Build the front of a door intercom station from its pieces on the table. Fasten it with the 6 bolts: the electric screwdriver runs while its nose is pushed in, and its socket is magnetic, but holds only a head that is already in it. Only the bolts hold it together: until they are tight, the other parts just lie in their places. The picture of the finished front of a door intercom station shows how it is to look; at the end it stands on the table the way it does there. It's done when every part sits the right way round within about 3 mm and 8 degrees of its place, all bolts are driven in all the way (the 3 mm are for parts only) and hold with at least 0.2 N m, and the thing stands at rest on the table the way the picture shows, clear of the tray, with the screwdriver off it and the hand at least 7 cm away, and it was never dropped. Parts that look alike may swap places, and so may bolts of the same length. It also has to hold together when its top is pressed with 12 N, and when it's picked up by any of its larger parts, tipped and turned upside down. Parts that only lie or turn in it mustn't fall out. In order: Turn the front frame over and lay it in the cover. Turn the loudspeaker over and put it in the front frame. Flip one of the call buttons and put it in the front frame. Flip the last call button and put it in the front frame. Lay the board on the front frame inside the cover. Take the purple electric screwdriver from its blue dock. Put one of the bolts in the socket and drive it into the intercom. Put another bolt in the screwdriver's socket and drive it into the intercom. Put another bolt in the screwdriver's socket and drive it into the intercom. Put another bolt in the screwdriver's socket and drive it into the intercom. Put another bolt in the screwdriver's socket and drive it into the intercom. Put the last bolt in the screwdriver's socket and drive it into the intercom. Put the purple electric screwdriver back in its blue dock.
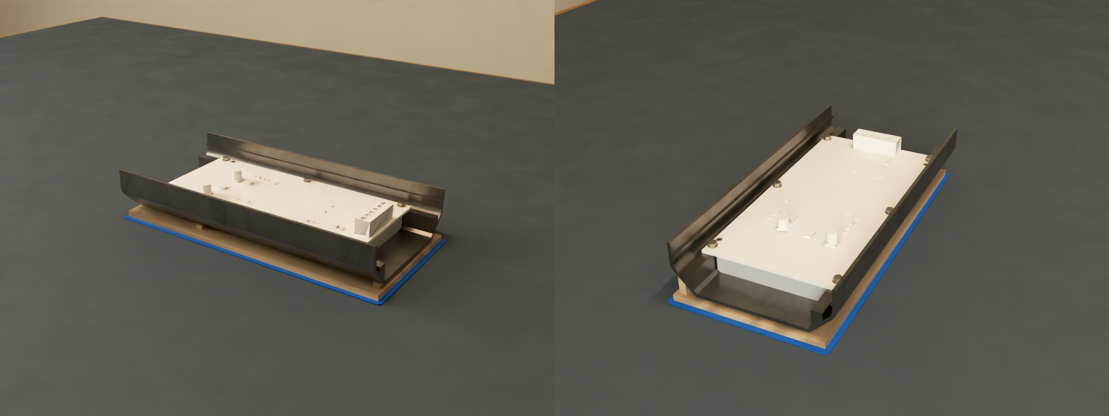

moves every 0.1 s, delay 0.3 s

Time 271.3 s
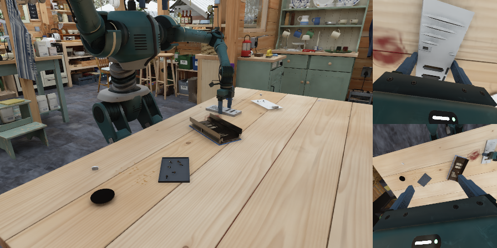C521 R469480492501600500555499583110e416461451 L550606580500600501564499577081e540511643

R511522508521510504484 L499476499499500500500
R515528510527513505500e497527485 L497471496498500501500
R517530511530514506467 L493468490496499504500
R518530511530514506500 L487467483493499506500
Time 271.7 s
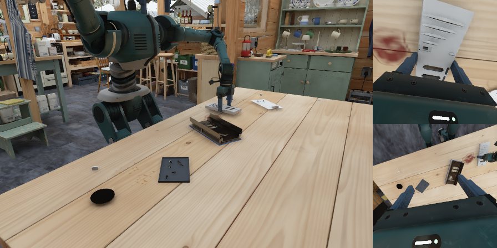C521 R471484494498599515561489578110e415463449 L550601580500600501564499577081e540510645

R519531511531515506477 L481468475490499508500
R519529510531515506500 L477468469487499510500e500492501
R520528509531515505500 L474467464484498512500
R520527509530515505500e491532494 L472466462483498513500
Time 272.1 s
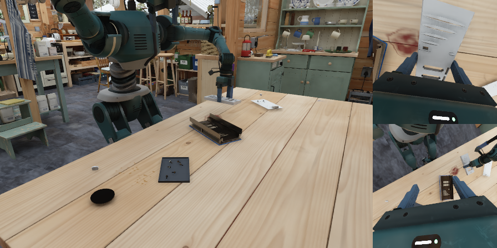C521 R478497498497583555577467554080e414477443 L546588576495600494563508577081e538506649

R520527509530515506500 L472467462484499513500
R521527507531516506500 L474467463483499512500
R522528505531516506500 L475468463483498512500e502498495
R521528504531515506500 L475468463483498513500
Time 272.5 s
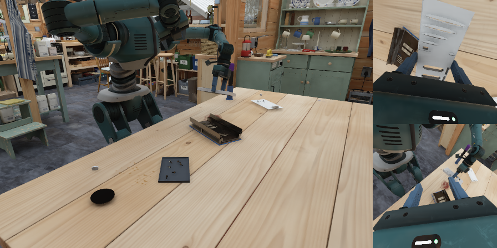C521 R487510502507549587589458516066e410492439 L535573561479594472558535574081e538504649

R521528504530515505500 L474468464484498513500
R521528503530515506500 L474467465483498513500
R519523502527514505500 L474466467483498512500
R516520501524512504500 L474465467484498512500
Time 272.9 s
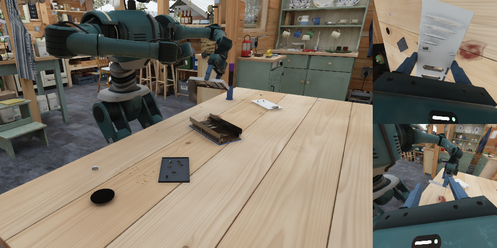C521 R496522505526507596592469477066e409508438 L524558544464579449547562563081e539504646

R512515501518509504500 L476467469485498511500e506505486
R508510500512506503500e502518506 L479472474487499510500
R504505500507504501500 L484479481490499508500
L491485487493499505500
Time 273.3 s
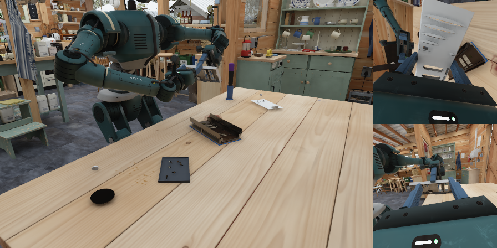C521 R504534506546472584586491450066e411526442 L513543529454556431532583546081e541507642

R500501501 L495492492496500503500
hold
hold
hold
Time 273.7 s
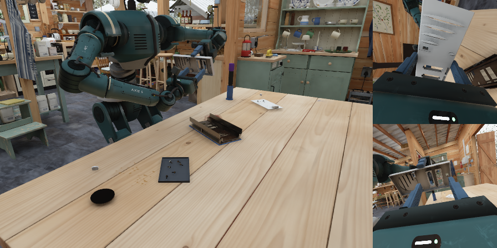C521 R506537506552463577583500444066e411532443 L505534520449539423521592533081e543508637

hold
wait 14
R500500500500500500503
R501500501
R502499503500500500494
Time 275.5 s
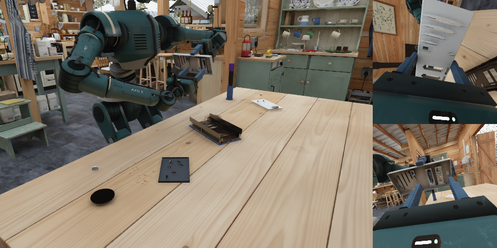C521 R506537506552463577583500444066e411532443 L505533519449538423521593531081e543509636

R503497505
R504495508
R506495510
R507495510
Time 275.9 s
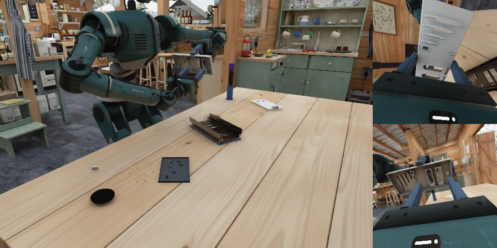C521 R507537507552463577583500444062e411532443 L505533519448538423520593531081e543509636

R507495509
R506496508
R505497508
R505497507
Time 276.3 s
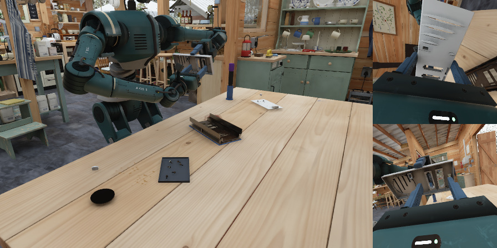C521 R510534511552463577583500444062e414533444 L505533519448538423520593532081e543509636

R504497506
R503498505
R502499504
R502499503
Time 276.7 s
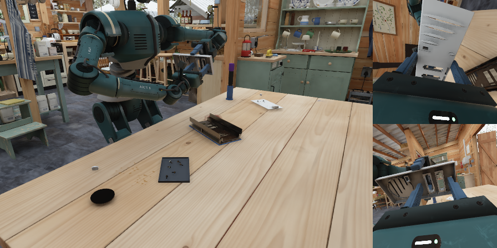C521 R512533514552463577583500444062e417534445 L505533519448538423521593531081e543509636

hold
hold
R500500500500500500460
R500500500500500500460
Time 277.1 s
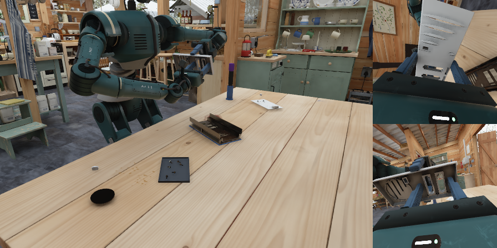C521 R513532516552463577583500444062e418534445 L505533519448538423520593531081e543509636

R500500500500500500460
R500500500500500500460
R500500500500500500490
R500500500500500500490
R500500500500500500490
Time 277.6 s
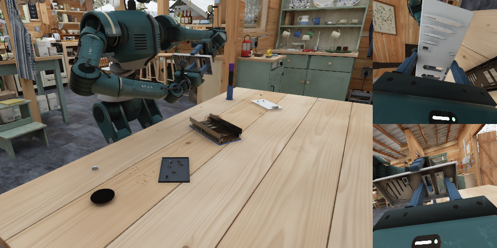C521 R513532516552463577583500444047e418534445 L505533519448538423521593531081e543509636

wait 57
L500500500500500500517
hold
hold
hold
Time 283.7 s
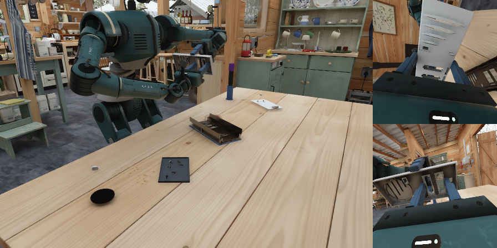C521 R513532515552463577583500444047e418534445 L505533519448538423521593531082e543509636

hold
R499500498 L502498503
R497502496500499500500e499496498 L504497506
R496505494499498498500 L507496511500500499500
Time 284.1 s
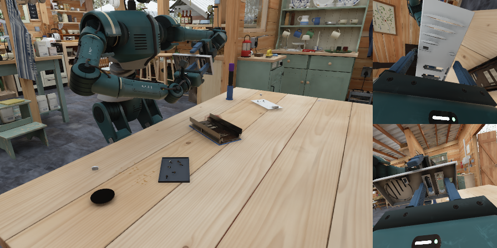C521 R513532516552463577583500444047e418534445 L505533519448538423521593531098e543509636

R496508494496496496500 L510496517501500498500
R496512496492493493500 L514497524505500497500
R496515499487489488500 L517500530510500494500
R498518503482484483500 L520506537515500490500
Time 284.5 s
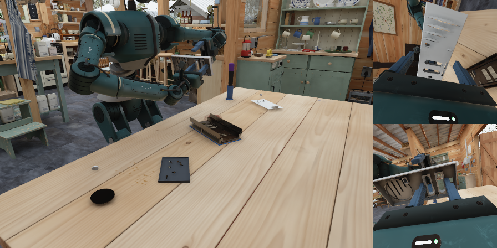C521 R512534513550463579584497446047e418533445 L508531523449538423521592532098e542509639

R500523506478480480500e541489507 L521511543519500487500
R501525508476479479500 L522514548522500485500
R501526508476478478500 L522516550525500484500
R502526507476478478500e542484515 L522516549526500483500
